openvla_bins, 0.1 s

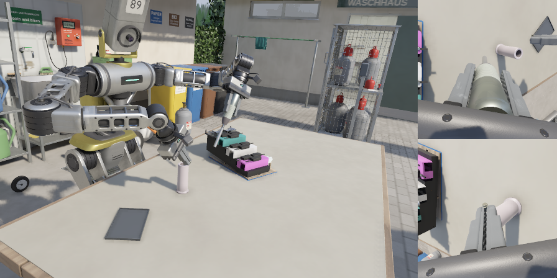R -74 73 957, 36 66 66, -37 75 -54, 2. L 82 -107 1097, -28 95 -15, -75 -31 -58, 34. Base. Camera 526, 7 -94 -32

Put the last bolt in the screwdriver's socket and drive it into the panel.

133 126 137 123 117 109 0 128 128 128 126 128 128 55 128 128 128
